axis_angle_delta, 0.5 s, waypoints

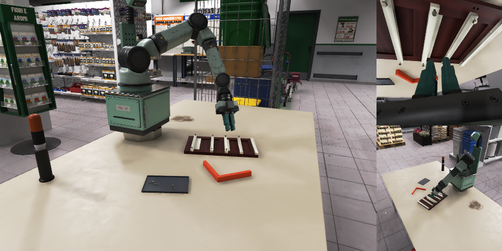R 441 53 87, 34 -44 -83, 76 65 -4, 14. Camera 700 -980 450, -39 86 -32, 91 41 0

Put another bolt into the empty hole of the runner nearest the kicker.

position: -3.7 -20.1 0.5; rotation: -0.59 -0.74 0.32 10.2
